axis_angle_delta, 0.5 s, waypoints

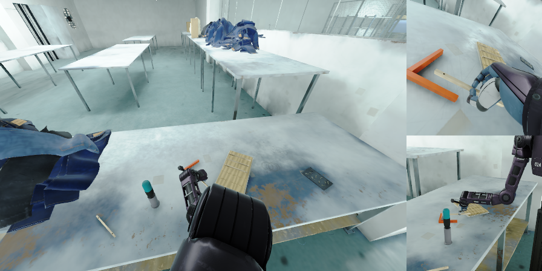R 265 -536 59, 17 -15 -97, -55 -84 3, 0, tips 15 31 90, 16 46 92, 6 38 55, -8 35 49, -18 34 45. Base. Head -70 39. Camera 78 -83 789, 26 -73 -63, -94 -33 0

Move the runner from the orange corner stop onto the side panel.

position: 0.1 0.0 0.9; rotation: 0.16 0.98 0.09 0.1; thumb: 0.1 0.4 -0.2; index: 0.1 -0.4 -0.2; middle: 0.0 0.0 0.0; ring: 0.0 0.0 0.0; little: 0.0 0.0 0.0
base: 0.0 0.0 0.0
head: 0.1 0.0
